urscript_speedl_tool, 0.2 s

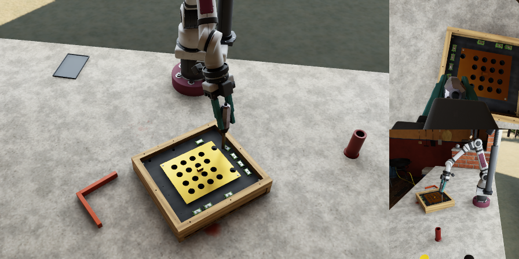R 91 791 762, 21 94 -27, -81 1 -59, 29. Camera 966, 0 73 68, 100 0 0

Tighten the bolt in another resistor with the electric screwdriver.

speedl(in_tool([0.004, -0.008, 0.007, 0.00, 0.00, 0.00]), a=5)
rq_move(255)
